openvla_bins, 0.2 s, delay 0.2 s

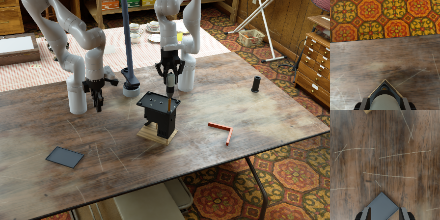R -292 -23 1600, -4 81 58, 41 55 -73, 34. L 26 -134 1625, 6 95 32, -94 16 -30, 36. Camera 1211, 5 -81 -58

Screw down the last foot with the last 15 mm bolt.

128 128 128 128 128 128 102 128 128 128 128 128 128 1
